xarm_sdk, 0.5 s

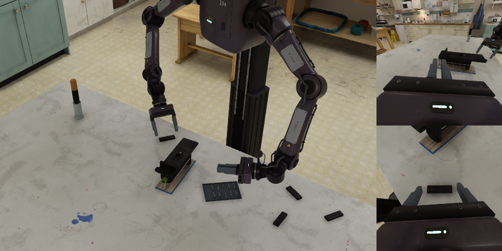R 348 -76 40, 21 65 -73, 96 -28 2, 89. L 414 367 168, 63 -77 -10, -77 -63 -10, 10. Base. Camera 1302 1258 1332, -50 -62 -61, -78 62 1
right.set_servo_cartesian([348.0, -76.1, 40.0, 178.2, -42.8, 74.9])
right.set_gripper_position(686)
left.set_servo_cartesian([413.9, 367.3, 167.6, -133.7, -81.9, -97.1])
left.set_gripper_position(77)
base.move(0.0, 0.0, 0.0)

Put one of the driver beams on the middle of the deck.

right.set_servo_cartesian([347.6, -75.8, 31.4, 180.0, -45.2, 70.0])
right.set_gripper_position(694)
left.set_servo_cartesian([414.0, 367.4, 167.4, -133.5, -81.8, -97.2])
base.move(0.0, -0.1, 0.0)
